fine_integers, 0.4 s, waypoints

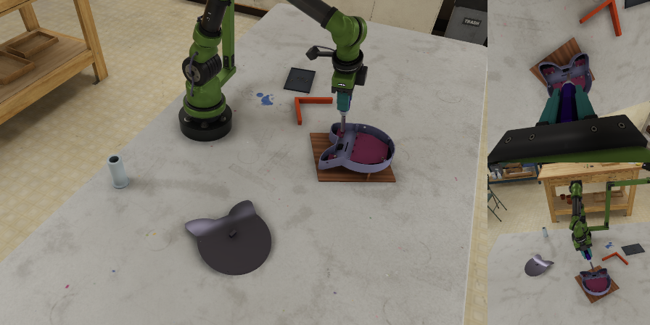R 414 23 217, 8 26 -96, -8 96 25, 28. Camera 542 -841 811, -31 64 -70, 90 44 1
41367,2273,21723,-1107,30289,3893,2753

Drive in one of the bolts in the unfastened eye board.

43235,982,22417,798,31159,549,0
